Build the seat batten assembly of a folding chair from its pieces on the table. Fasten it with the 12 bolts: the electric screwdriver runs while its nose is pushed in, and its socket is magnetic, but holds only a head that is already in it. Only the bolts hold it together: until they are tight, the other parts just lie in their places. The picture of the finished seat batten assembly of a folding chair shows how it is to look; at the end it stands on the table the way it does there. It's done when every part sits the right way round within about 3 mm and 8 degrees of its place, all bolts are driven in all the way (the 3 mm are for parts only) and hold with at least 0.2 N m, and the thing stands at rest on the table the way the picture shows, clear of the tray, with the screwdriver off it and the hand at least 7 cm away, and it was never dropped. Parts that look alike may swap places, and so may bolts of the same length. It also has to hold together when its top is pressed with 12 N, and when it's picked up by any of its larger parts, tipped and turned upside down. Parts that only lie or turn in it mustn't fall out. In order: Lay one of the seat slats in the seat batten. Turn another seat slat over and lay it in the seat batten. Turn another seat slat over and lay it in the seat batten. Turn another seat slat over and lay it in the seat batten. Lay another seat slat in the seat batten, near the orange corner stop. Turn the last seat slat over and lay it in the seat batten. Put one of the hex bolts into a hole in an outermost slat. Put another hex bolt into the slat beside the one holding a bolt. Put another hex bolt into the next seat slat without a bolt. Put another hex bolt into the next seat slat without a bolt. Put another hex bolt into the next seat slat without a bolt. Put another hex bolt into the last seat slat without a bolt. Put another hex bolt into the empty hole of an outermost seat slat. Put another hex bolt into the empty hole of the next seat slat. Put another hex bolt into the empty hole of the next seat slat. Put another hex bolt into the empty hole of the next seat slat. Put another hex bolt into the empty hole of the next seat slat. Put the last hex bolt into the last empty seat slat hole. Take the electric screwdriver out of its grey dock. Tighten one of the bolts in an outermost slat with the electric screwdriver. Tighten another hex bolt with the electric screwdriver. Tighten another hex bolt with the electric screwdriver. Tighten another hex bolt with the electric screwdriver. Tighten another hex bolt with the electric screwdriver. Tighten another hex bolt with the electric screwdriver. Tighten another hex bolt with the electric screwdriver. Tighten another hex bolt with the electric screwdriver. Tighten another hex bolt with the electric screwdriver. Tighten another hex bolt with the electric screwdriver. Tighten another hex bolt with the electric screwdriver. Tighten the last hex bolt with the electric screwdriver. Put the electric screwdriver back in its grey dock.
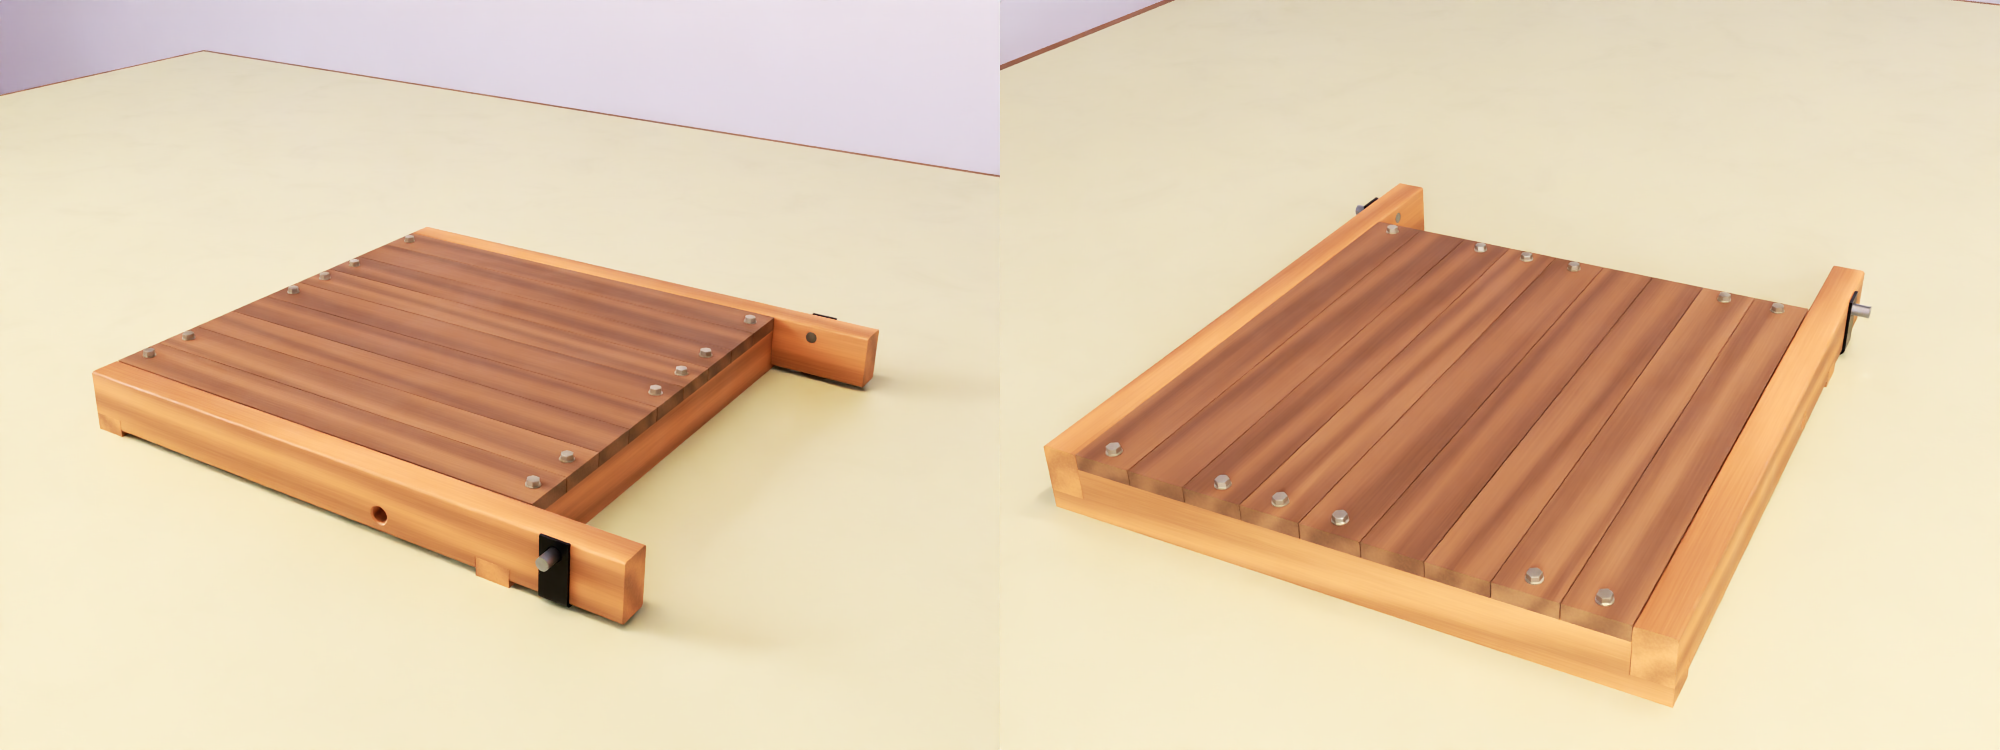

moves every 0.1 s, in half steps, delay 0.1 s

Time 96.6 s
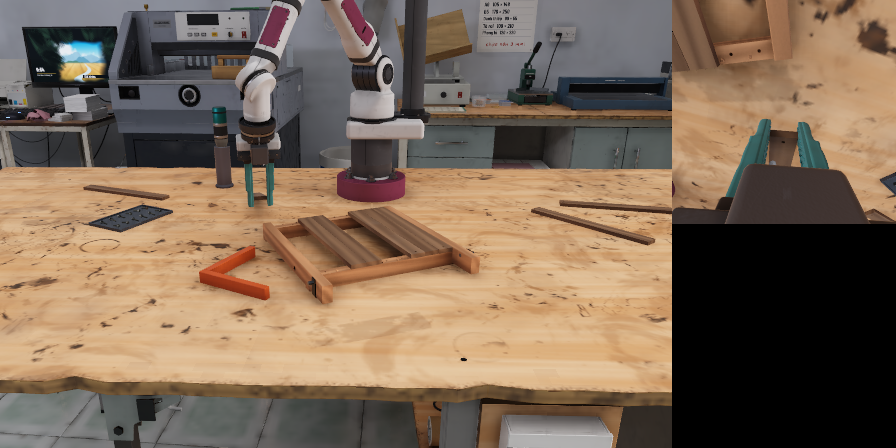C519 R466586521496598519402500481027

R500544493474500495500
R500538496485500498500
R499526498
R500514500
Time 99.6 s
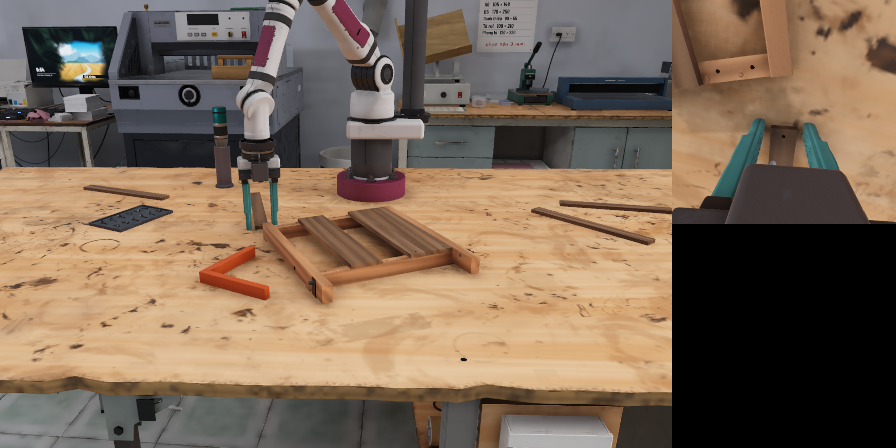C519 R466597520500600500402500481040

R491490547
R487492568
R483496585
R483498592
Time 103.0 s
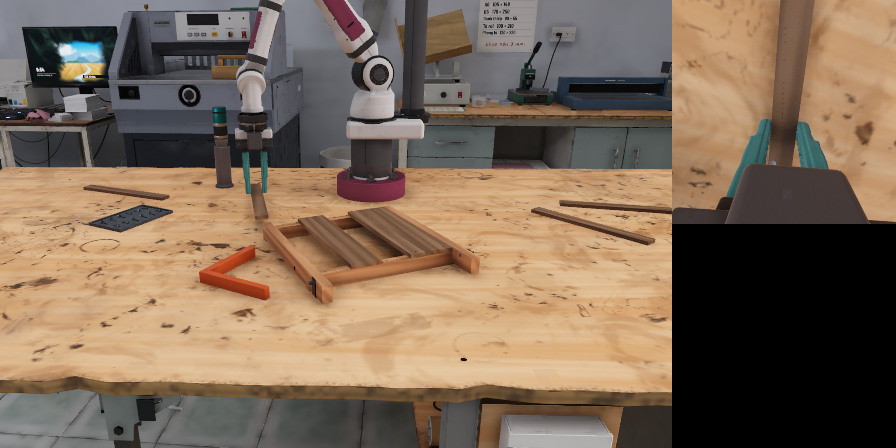C519 R458588563499600500402499481026

R563474434501492497500
R573492424500492496500
R577496421498492497500
R577498421496492498500
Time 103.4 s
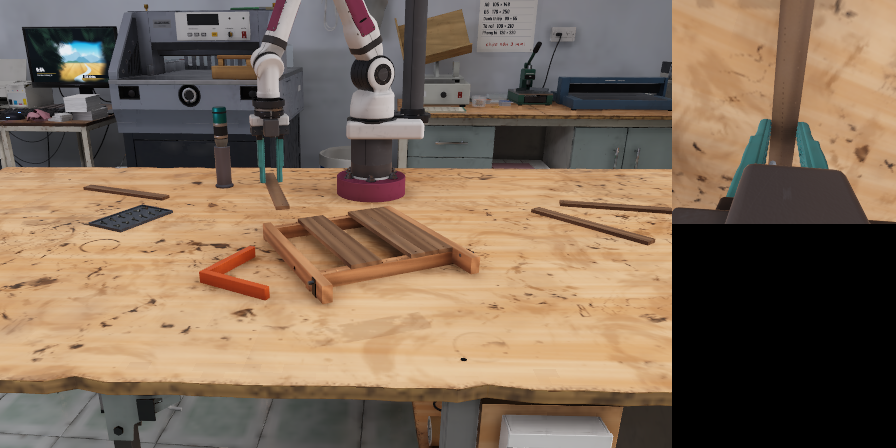C519 R470581551498600502403499477026

R577498421496492498500
R577498421497492495500
R577498421497492495500
R577498421496492498500
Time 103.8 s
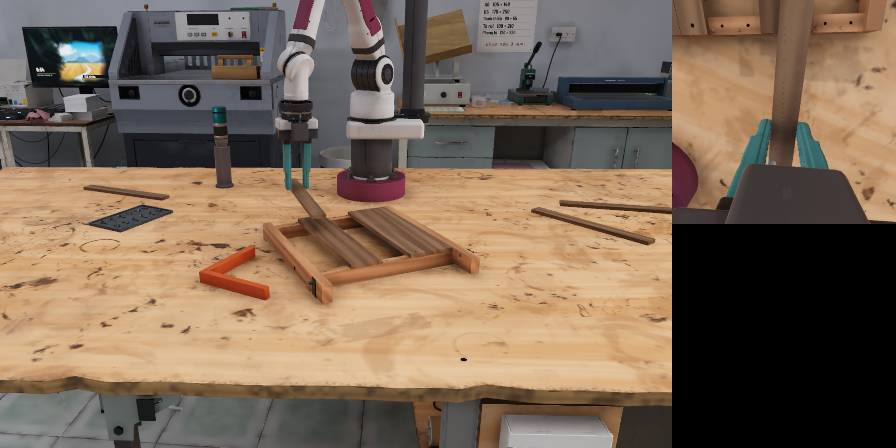C519 R486580535498600501404499471026

R577498421496492498500
R577498421498492497500
R575498423498492497500
R571506427498492497500
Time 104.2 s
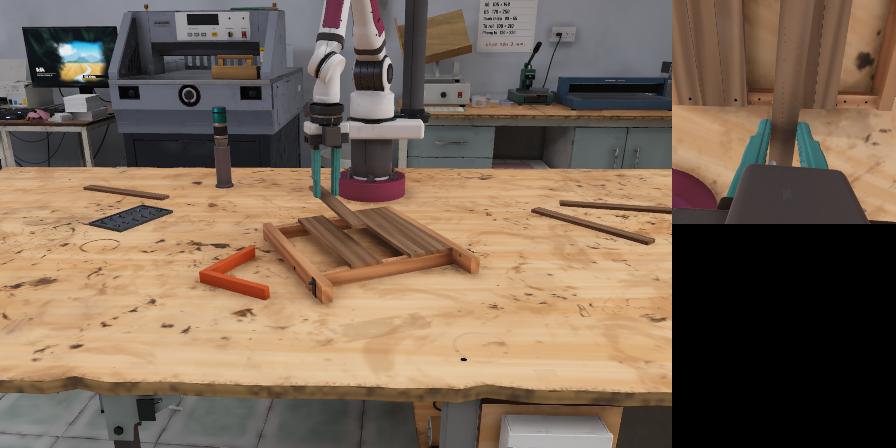C519 R501580518498600501406498466026

R565518433497494495500
R543528455498496497500
R520534479
R506526494
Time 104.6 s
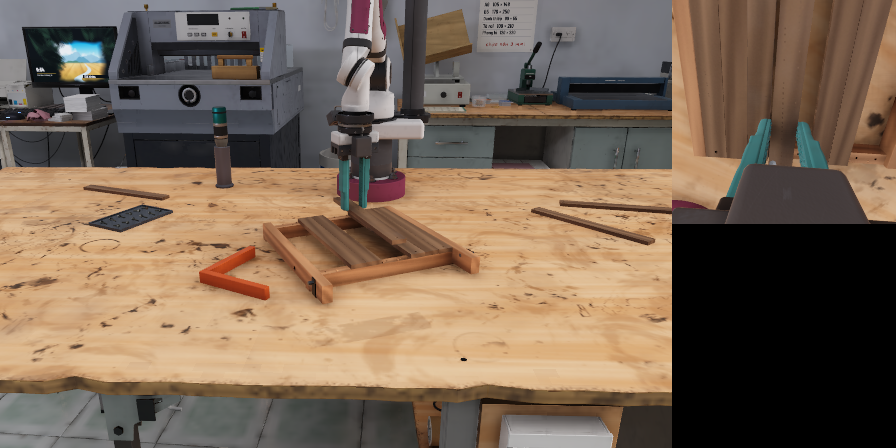C519 R514583506499600501408499462026

hold
hold
hold
hold
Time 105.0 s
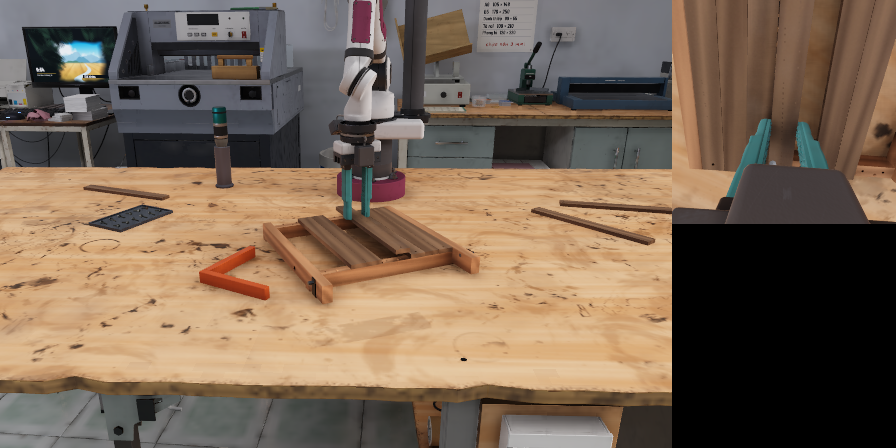C519 R514586505499600500408499461026

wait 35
R500500500498500504500
R499502498497498507500
R499504498496498509500
R499504498495500510500
R500504500495500508500
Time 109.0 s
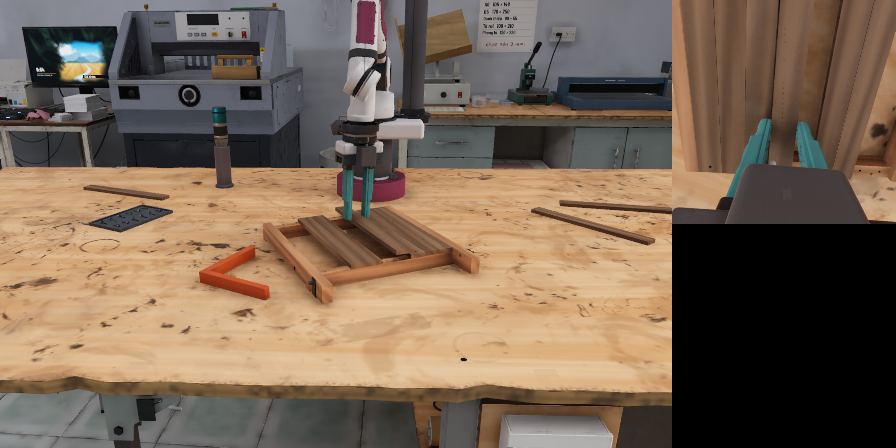C519 R514587505495600498408495461026

R500502500498500504500
R500504500499500503500
R500506500
R501504502
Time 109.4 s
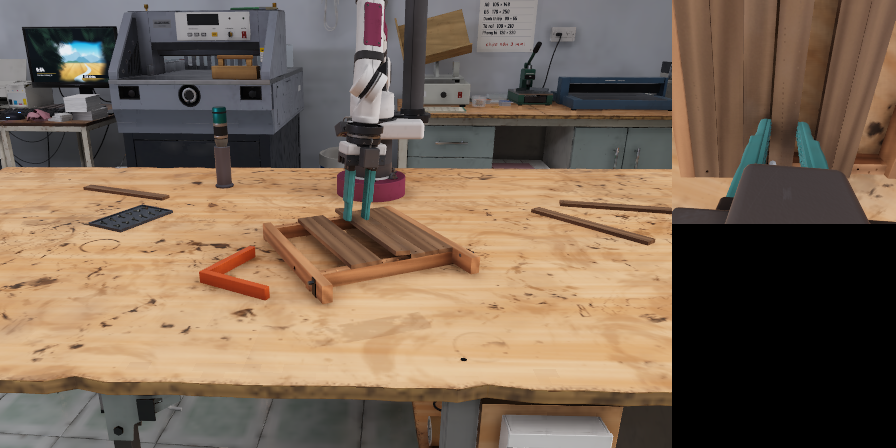C519 R514587505491600496408490461026

hold
R503500501
R503500501
R503500501501500497500
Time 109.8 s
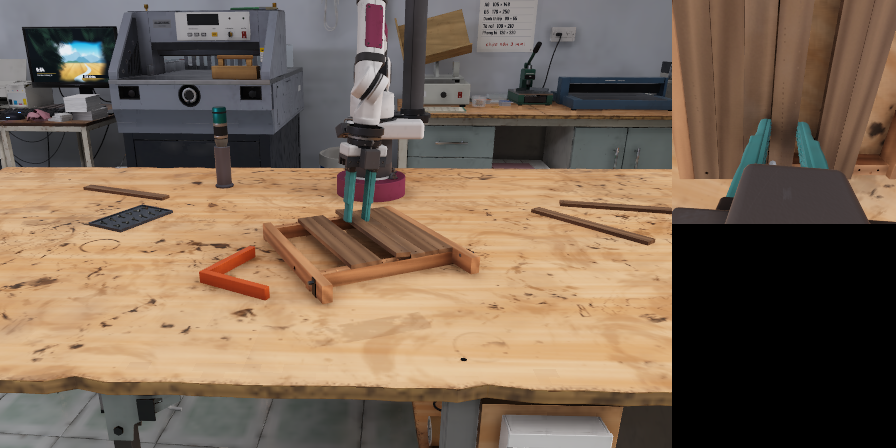C519 R514588505491599496408490461026

R503500501503500493500
R500502500504500491500
R498504501504500491500
R499504498502500492500
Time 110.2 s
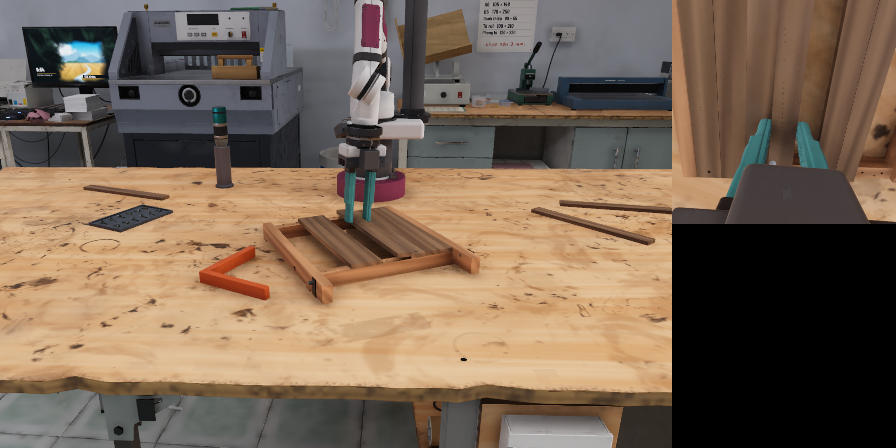C519 R515588505495600498408494461026

R499504498501500495500
hold
R500500500500500500514
R500500500500500500506
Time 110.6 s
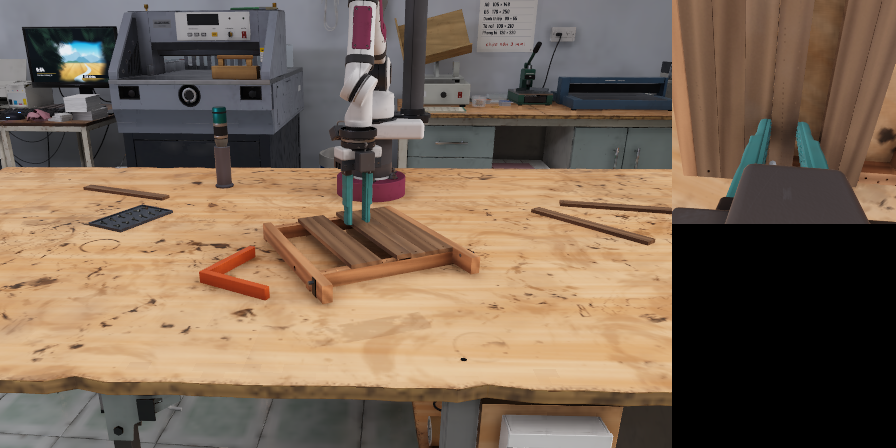C519 R515589505499600499408499461026

hold
R500500500500500500494
hold
hold
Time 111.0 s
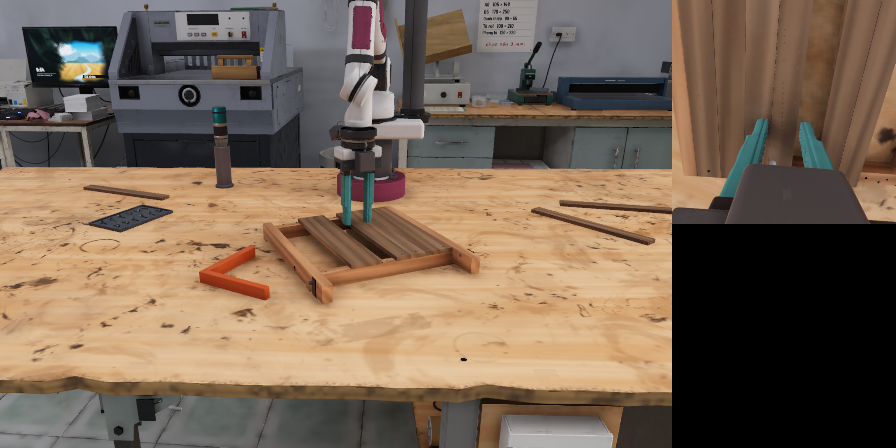C519 R515589505499600499408499461032

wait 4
R500500500500500500503
hold
hold
R500500500500500500495
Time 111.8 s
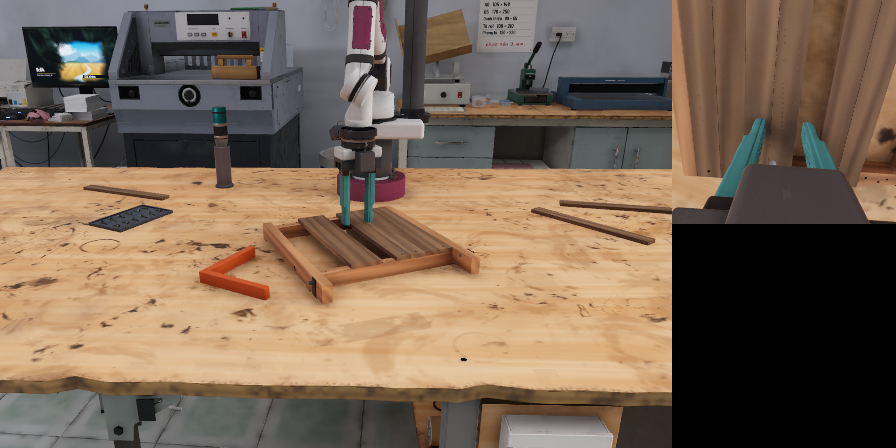C519 R515589505499600499408499461037

hold
hold
hold
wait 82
R502490499
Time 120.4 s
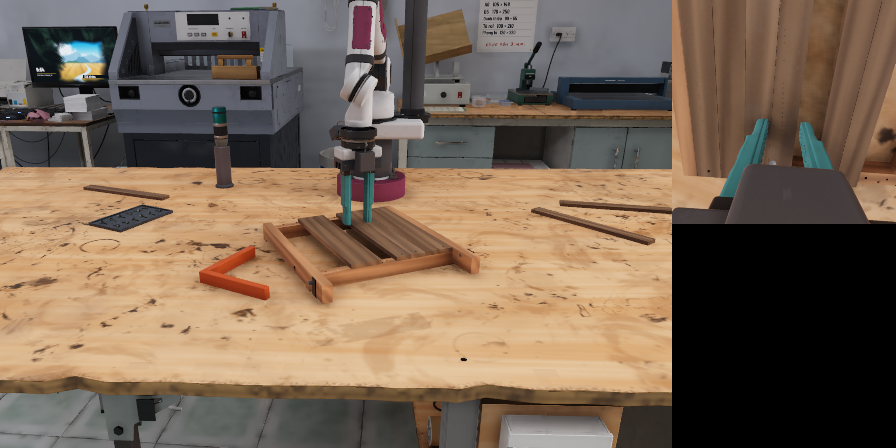C519 R515589505499600499408499461032

R504470500
R528462500497498499508
R562470498496496498500
R589484500495494496500
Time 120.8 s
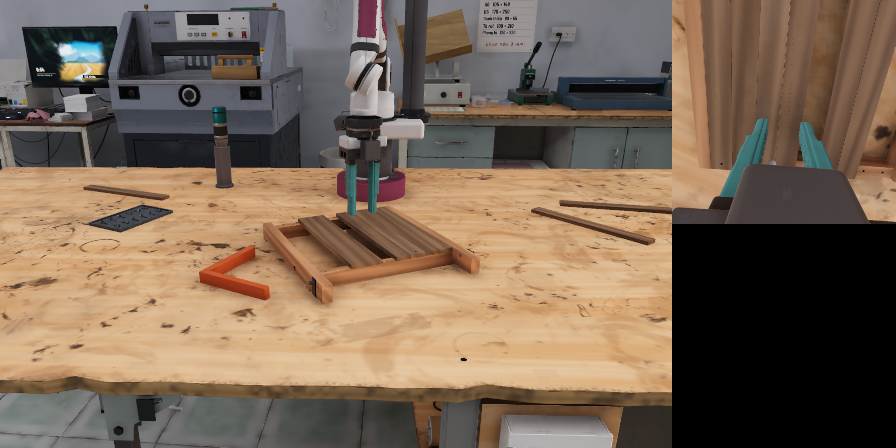C519 R519583505499600498408498460033

R604494503492492495500
R610502509492494495500
R610504513494494494500
R608504517494494494500
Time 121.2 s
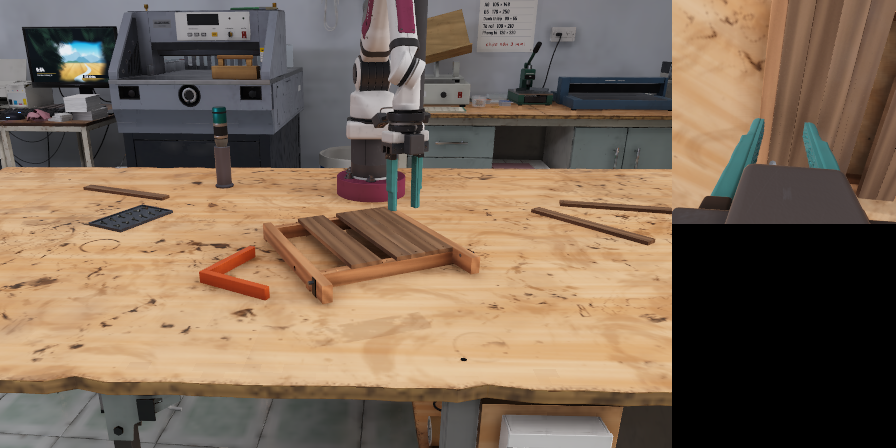C519 R540582506500600493410497456040

R608504521493494492500
R609504526495494491500
R609502530495492491500
R607502534493492492500
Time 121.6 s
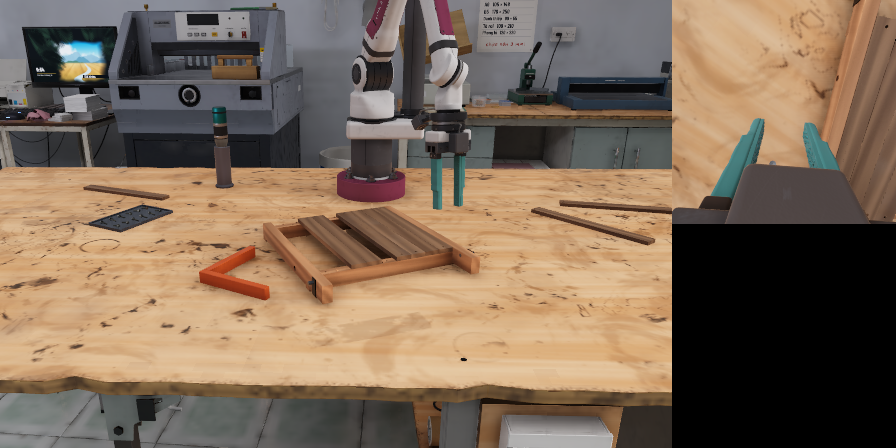C519 R562583510504599489412498452040

R604504538493494492500
R603504543496494493500
R602504549496494493500
R599504553496494493500
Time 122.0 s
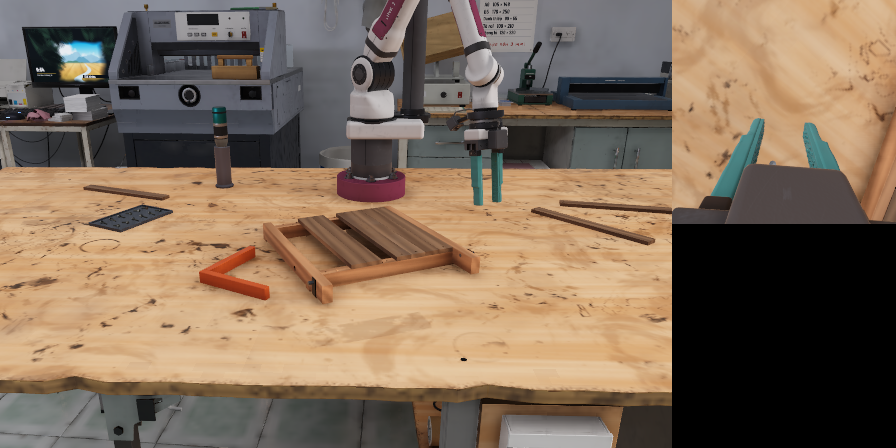C519 R583583518507598484415497448040

R598504555495494491500
R594504560495492491500
R592504564496492493500
R587508564498494492500
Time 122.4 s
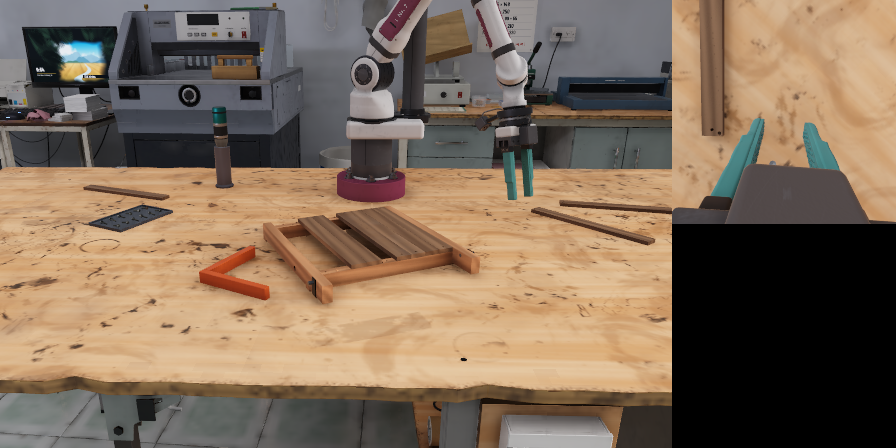C519 R603584530511597479417498444040

R581514566498494492500
R562522554
R536532532500496496500
R513530513
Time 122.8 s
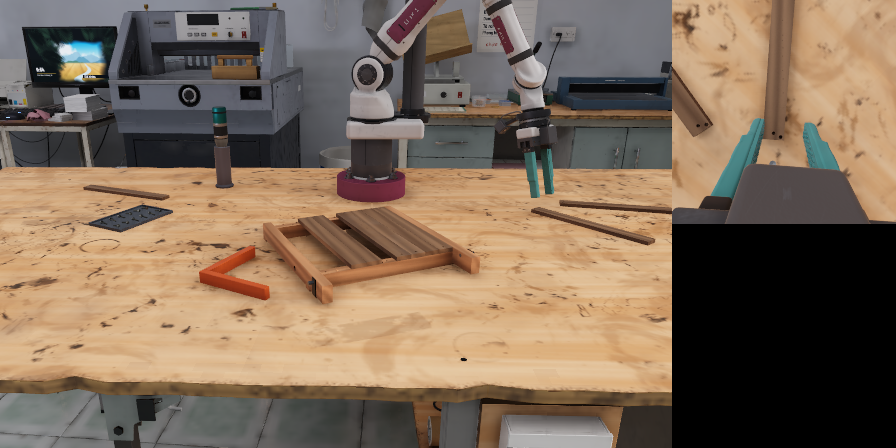C519 R618587541514596477419498442040

R503516505
hold
hold
hold
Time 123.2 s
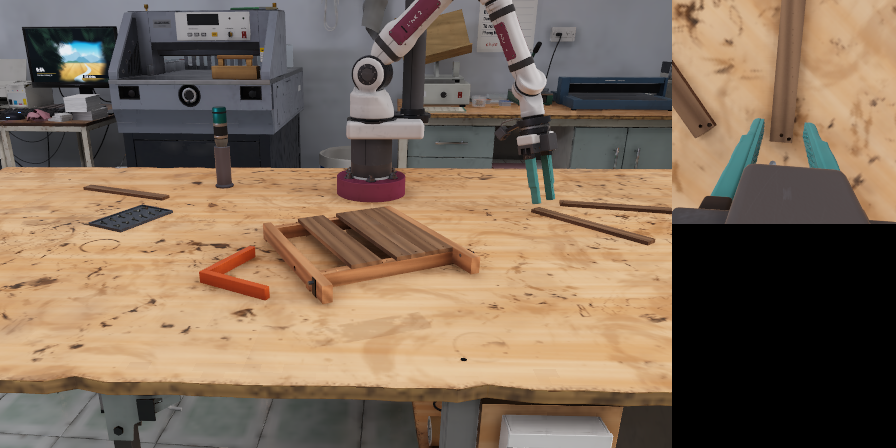C519 R619590542516596478419499441040

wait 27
R500502500
R502512499
R502524499
R502528499500502500500
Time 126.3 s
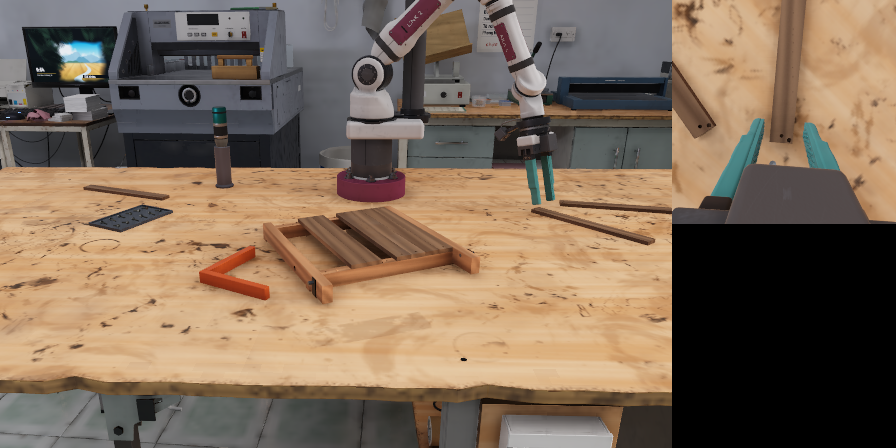C519 R619591542516596478419500441040

R503524501
R501514502
R500506500500500500497
R500502500500500500496
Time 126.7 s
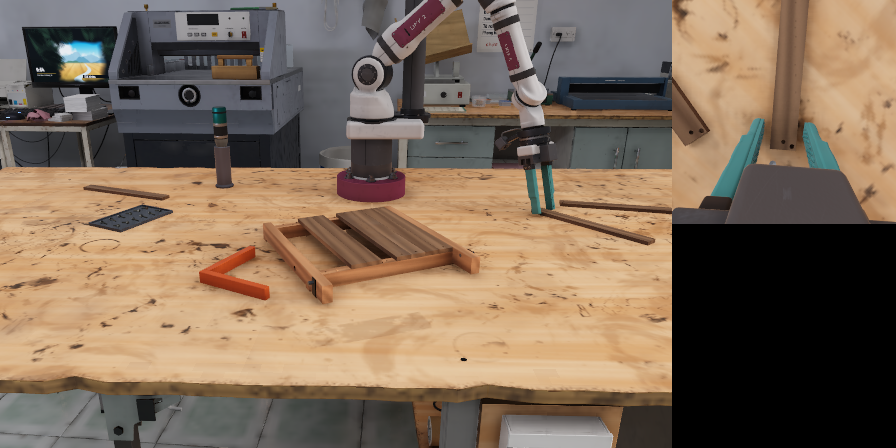C519 R619596542516596478419500442040

R500500500500500500509
R500500500500500500497
hold
hold
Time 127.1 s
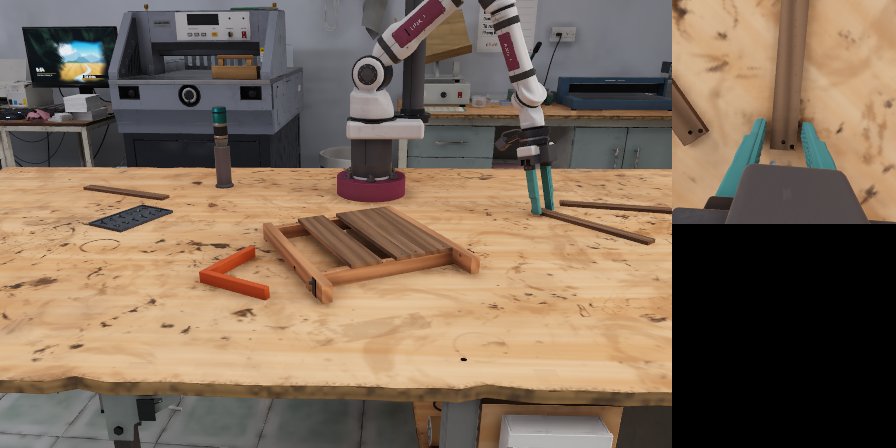C519 R619596542516596478419500442037

R500498500500500500497
hold
R500500500500500500497
hold
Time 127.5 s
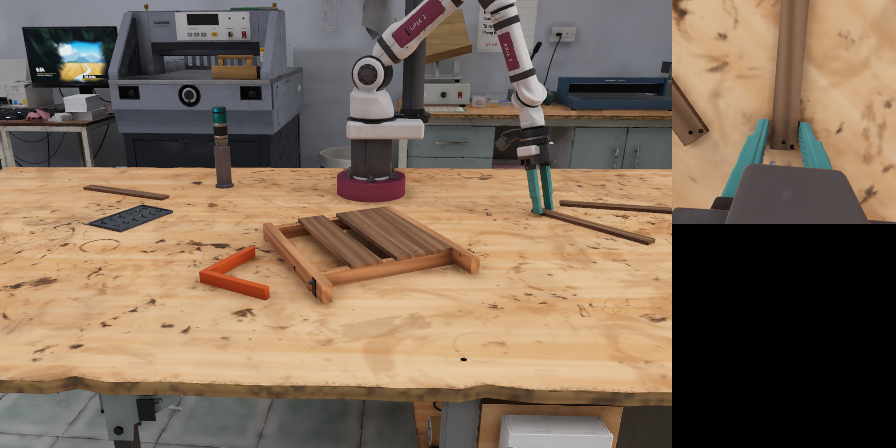C519 R619596542516596478419500442031

R500500500500500500497
hold
hold
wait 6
R500494500501502502500
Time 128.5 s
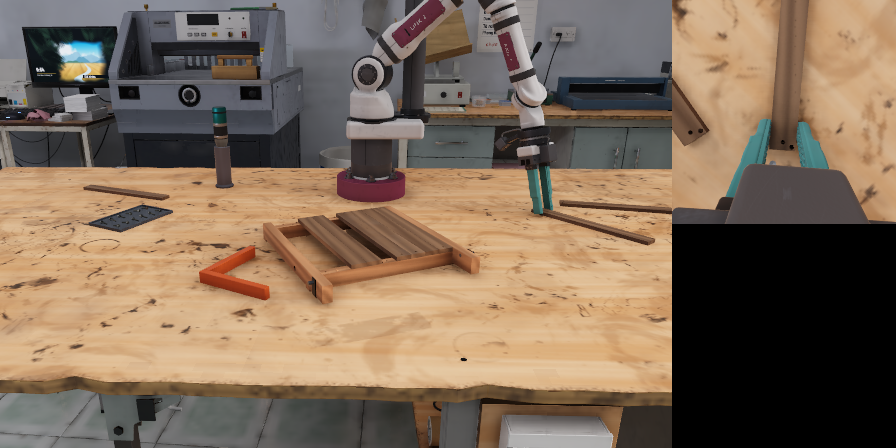C519 R619596542516596478419500442027

R501486502504504502500
R502476503508506505500
R505464504512508509500
R506444506519512512496
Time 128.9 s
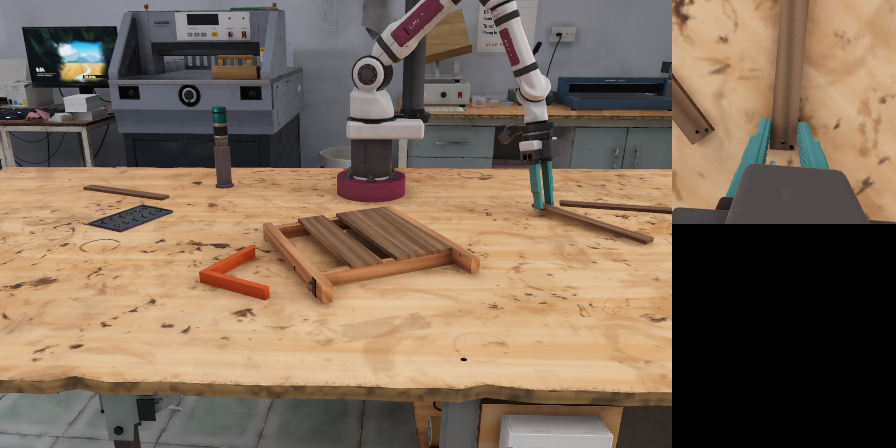C519 R619592543512597481417499445027

R509428511525516515509
R510420513528518516500
R510418513530518515500
R509416511530518515500
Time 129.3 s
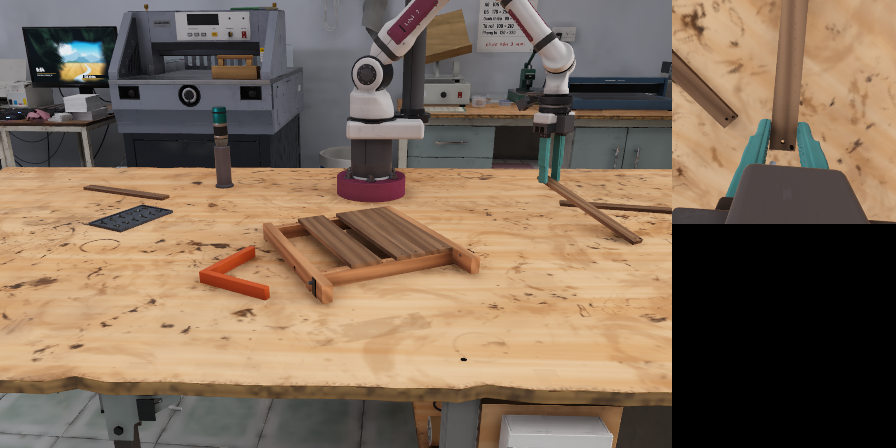C519 R621577545501600498411500455027

R509416511533520515500
R507416512532520514500
R504420514533520513500
R500426519532520511500
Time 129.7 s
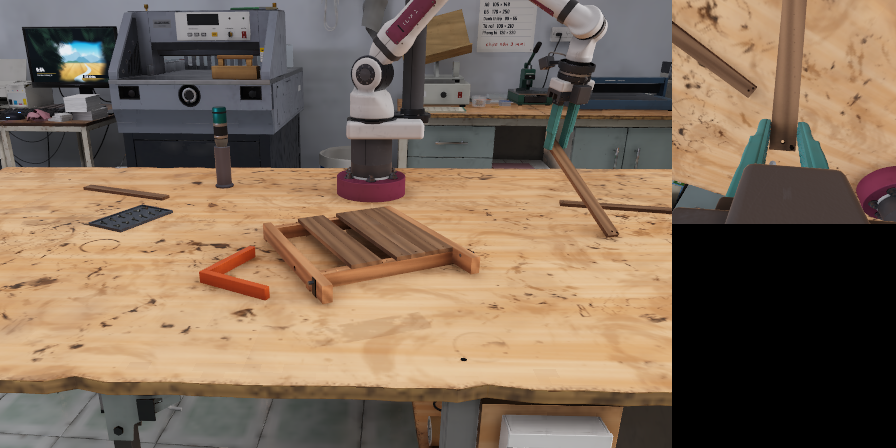C519 R623559548493598521405500468027

R493432523532522511500
R485438530533522508500
R479444536533522508500
R472452543532524507500
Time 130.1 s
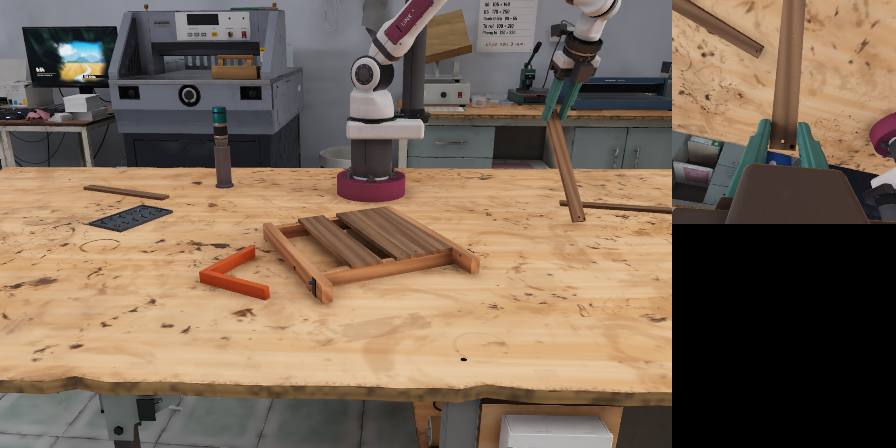C519 R621545553493589545402501483027

R464460549532524507500
R457466553533524504500
R455470557532524502500
R452472559532522502500
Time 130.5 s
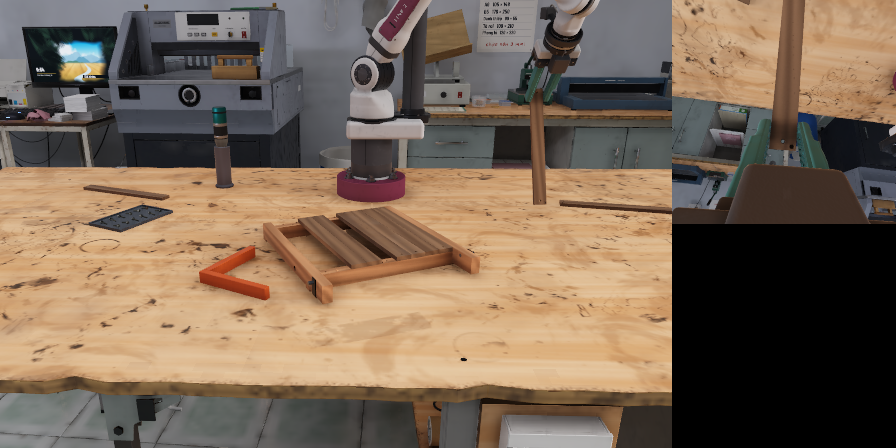C519 R614537564501576564400501500027

R453474558532522502500
R458476555533522501500
R465480551534520498500
R472486547535516496500
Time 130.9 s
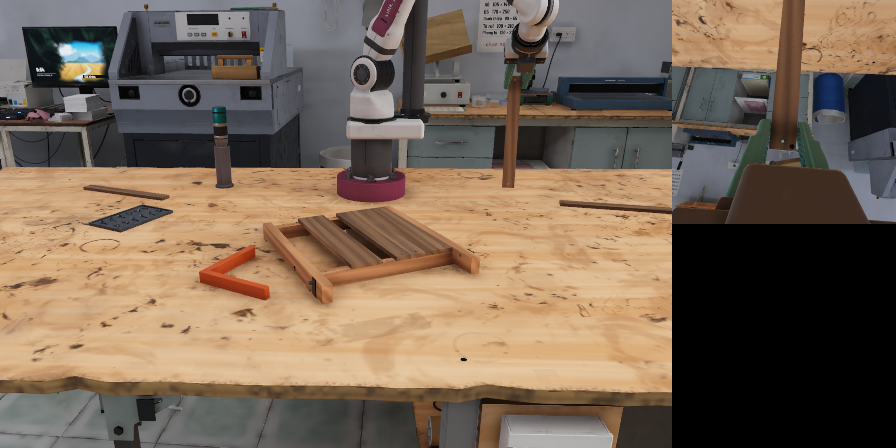C519 R606531576514559579402500517027

R484492543536512495500
R499500533538508493500
R515506521538504493500
R534516505537500492500
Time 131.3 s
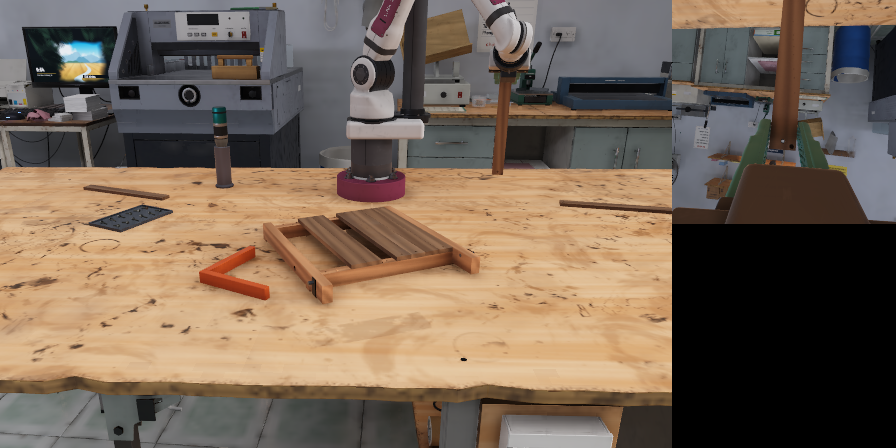C519 R604530585524535590403500525027

R548524495537496492500
R553528487537494492500
R546530475534494491500
R525534448534496491500
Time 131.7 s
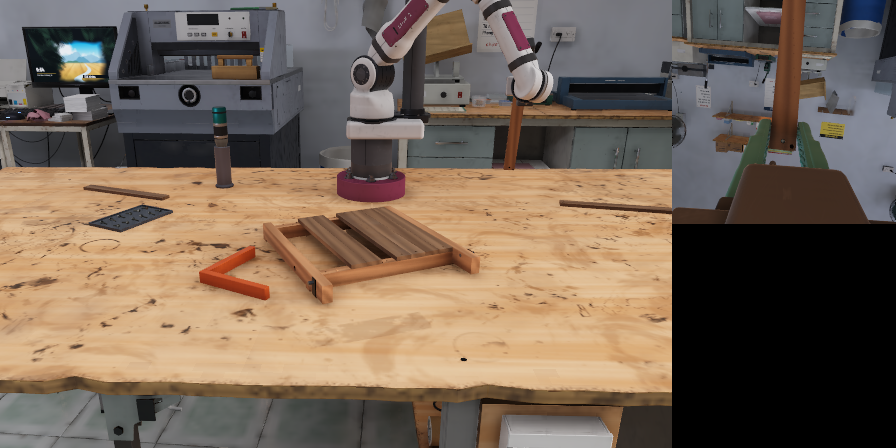C519 R614534583521508597402499521027

R502538422531500493500
R487540408520502498500
R480540405503500501500
R479540407486500504500
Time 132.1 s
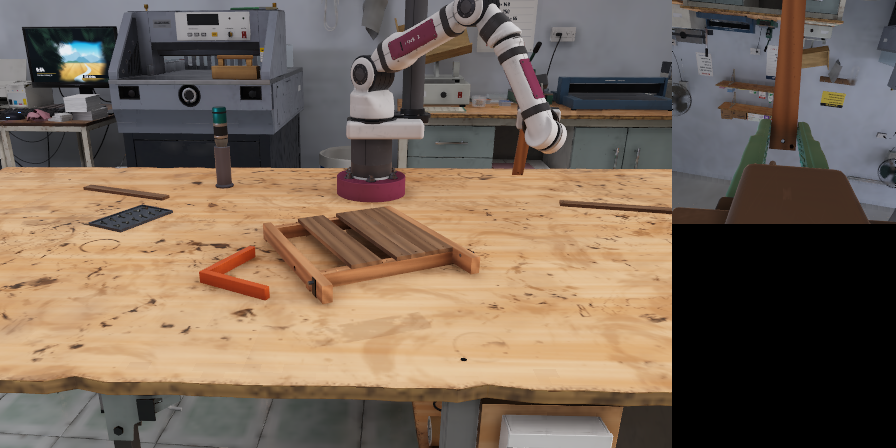C519 R614542567520490597402500520027

R480540416473500505500
R482538431465500507500
R485536444461500509500
R489534451460500510500
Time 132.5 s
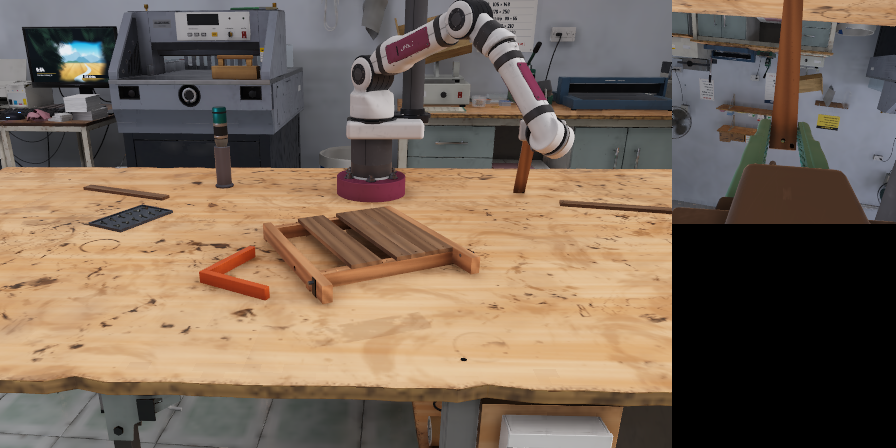C519 R611550551520509598402500520027

R490532457460500510500
R491532461458500509500
R492532463458500509500
R493534465458500509500
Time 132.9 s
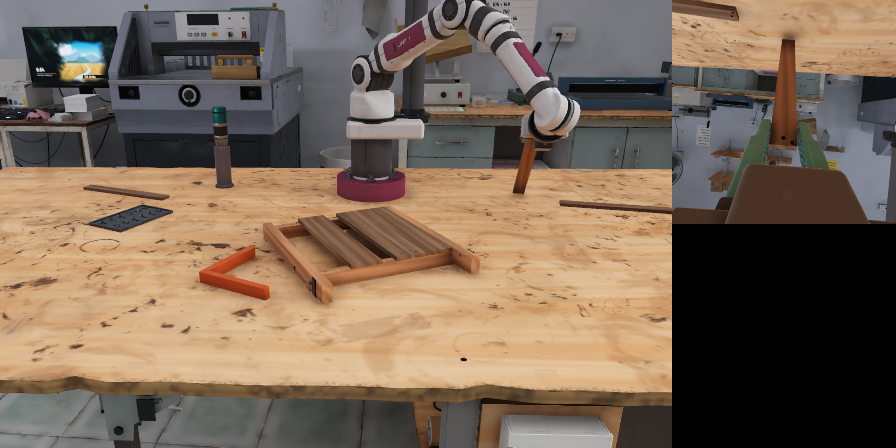C519 R609557542519537591402500520027

R491534466460500510500
R492536467461500509500
R493536469460500508500
R494538471458500509500
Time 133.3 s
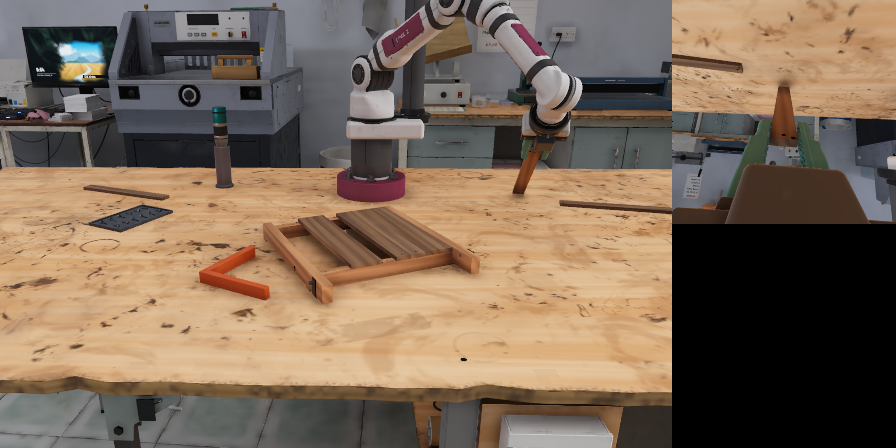C519 R607564534516562577402499521027

R495538473460500510500
R495540475461500509500
R496540477460500508500
R497542479458500509500
